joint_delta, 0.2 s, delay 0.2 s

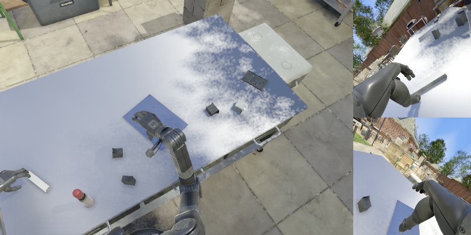R joints 36 25 11 122 40 -92 -2, 517 -288 258, 40 11 -91, 88 23 42, 96, tips 15 -12 123, 21 106 124, 4 106 125, -13 107 122, -28 104 102. L joints 60 37 -38 47 104 -71 -75, 626 290 73, 15 -29 -95, -43 84 -32, 47, tips 15 -16 125, 24 -78 125, 7 -78 125, -10 -40 66, -21 -39 60. Torso joints 253. Base. Camera 23 -128 1244, 41 -28 -87, -50 -87 4

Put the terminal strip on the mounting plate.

Rt500500500m500500500r500500500 L499512405659365530704500t500500500i500500499m500499500r500500500l501500500 B500500500
